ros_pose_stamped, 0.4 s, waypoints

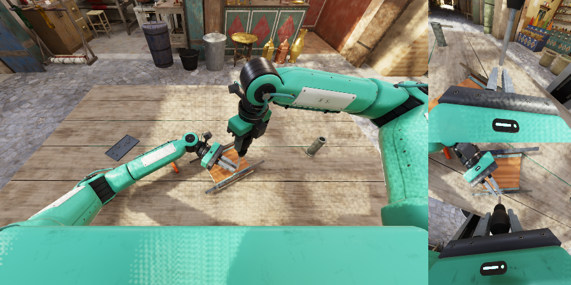R 413 -92 271, 0 0 -100, 59 -81 0, 38. L 420 -77 100, -49 -86 -18, -87 50 0, 11. Base. Head 0 52. Camera 130 -1 643, 61 0 -79, 0 -100 0
right_pose: {position: {x: 0.4126, y: -0.0925, z: 0.2714}, orientation: {x: -0.951, y: -0.309, z: -0.001, w: 0.000}}
right_gripper: {position: 0.0376}
left_pose: {position: {x: 0.4204, y: -0.0774, z: 0.1004}, orientation: {x: 0.384, y: -0.663, z: 0.323, w: 0.555}}
left_gripper: {position: 0.0108}
base: {forward: 0.0000, left: 0.0000, turn_left: 0.000}
head: {pan: 0.000, tilt: 0.908}

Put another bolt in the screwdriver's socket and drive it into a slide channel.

right_pose: {position: {x: 0.4122, y: -0.0918, z: 0.2636}, orientation: {x: -0.951, y: -0.309, z: -0.001, w: 0.000}}
right_gripper: {position: 0.0279}
left_pose: {position: {x: 0.4033, y: -0.0394, z: 0.0861}, orientation: {x: 0.431, y: -0.742, z: 0.258, w: 0.444}}
left_gripper: {position: 0.0104}
base: {forward: 0.0000, left: 0.0002, turn_left: 0.000}
head: {pan: 0.002, tilt: 0.908}
